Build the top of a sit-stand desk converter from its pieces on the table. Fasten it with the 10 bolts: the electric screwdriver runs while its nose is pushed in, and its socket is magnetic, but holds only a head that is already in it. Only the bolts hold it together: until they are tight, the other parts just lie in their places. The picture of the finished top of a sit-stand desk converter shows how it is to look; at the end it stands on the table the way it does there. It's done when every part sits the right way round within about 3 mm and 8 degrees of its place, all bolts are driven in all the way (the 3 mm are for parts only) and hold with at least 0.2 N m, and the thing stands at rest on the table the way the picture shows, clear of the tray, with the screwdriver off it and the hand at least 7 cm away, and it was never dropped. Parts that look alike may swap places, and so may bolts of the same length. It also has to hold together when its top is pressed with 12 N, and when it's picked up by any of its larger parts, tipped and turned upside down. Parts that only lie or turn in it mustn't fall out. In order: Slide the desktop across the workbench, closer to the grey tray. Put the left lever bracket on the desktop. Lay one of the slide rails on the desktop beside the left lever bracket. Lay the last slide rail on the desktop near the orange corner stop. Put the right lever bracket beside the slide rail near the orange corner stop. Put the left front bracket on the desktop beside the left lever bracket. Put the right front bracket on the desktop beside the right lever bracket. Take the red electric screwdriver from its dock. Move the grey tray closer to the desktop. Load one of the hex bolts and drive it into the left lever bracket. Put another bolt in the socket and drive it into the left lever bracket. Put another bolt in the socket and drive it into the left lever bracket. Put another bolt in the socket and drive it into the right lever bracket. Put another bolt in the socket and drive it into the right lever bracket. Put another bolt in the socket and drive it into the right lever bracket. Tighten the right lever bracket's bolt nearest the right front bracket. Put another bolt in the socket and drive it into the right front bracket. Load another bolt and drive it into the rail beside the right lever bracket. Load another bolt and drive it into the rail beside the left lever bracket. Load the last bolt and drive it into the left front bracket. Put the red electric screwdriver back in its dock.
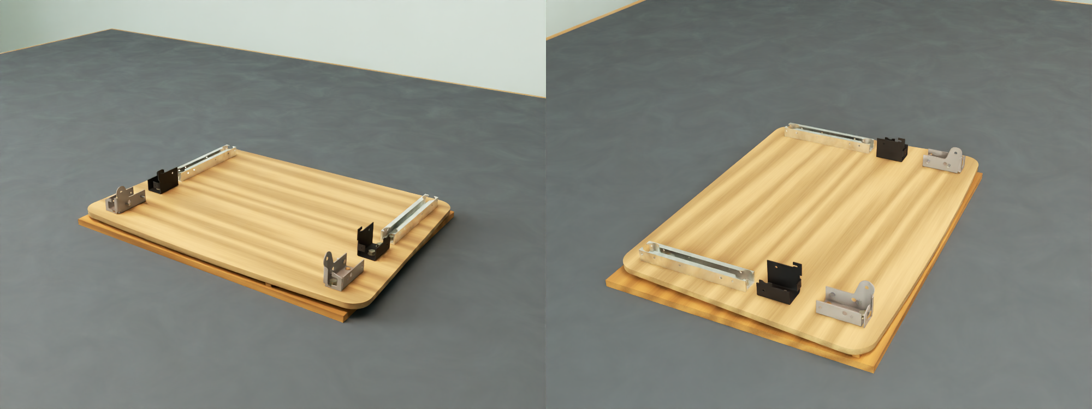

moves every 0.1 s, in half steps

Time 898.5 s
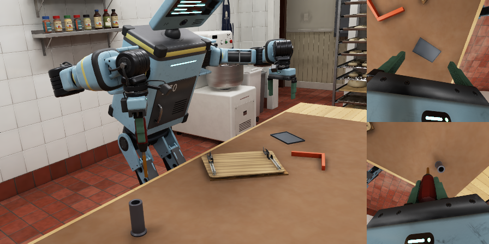C517 R466578486501600501504501400030e404539530 L610589638501600500438501579110e606552713

R465496426498502501500
R470498439
R480498460
R491498478
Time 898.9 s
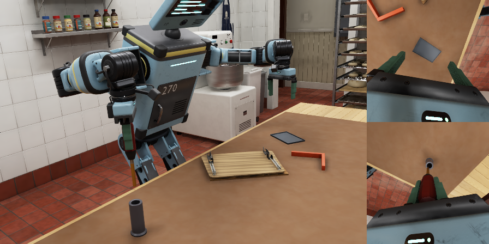C517 R459578472501600501503501400030e408539529 L610589637501600500438501579110e606552713

R498496490
hold
hold
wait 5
R500502500
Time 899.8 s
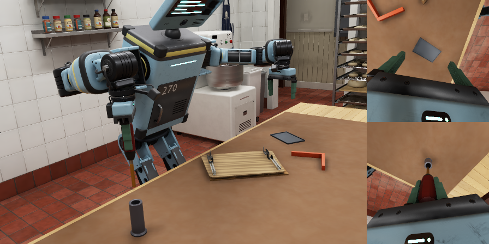C517 R459578471501600501504501400030e409539528 L610589638501600500438501579110e606552713

R500506500
R500514500
R500524500
R500536500
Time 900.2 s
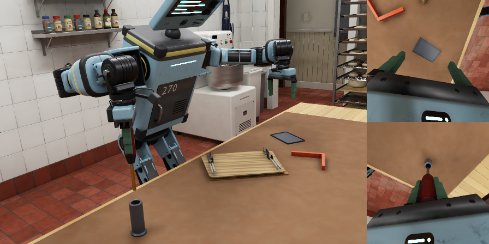C517 R459581471501600501504501400030e408540528 L610589638501600500438501579110e606552713

R500546500
R498554501e493506503
R498560501
R498560501
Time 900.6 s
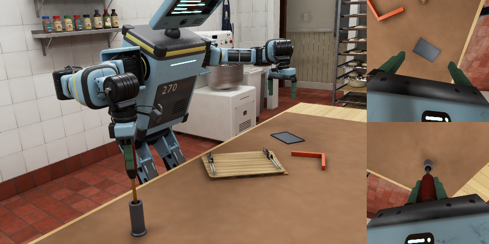C517 R459593471501600501504501400030e407542529 L610589638501600500438501579110e606552713

R498556501
R499550498
R500544500
R501538502
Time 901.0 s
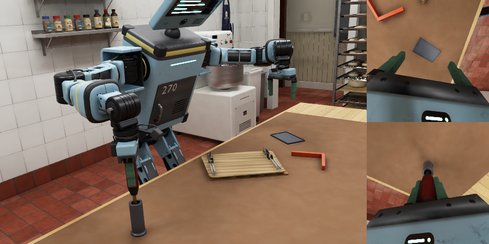C517 R459606471501600501504501400030e407545529 L610589638501600500438501579110e606552713

R503528501
R502520499
R500512500
R500506500
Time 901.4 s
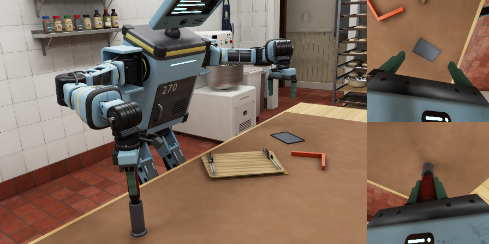C517 R459611471501600501503501400030e408546529 L610589638501600500438501579110e606552713

hold
hold
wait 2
R501500502
R500504500
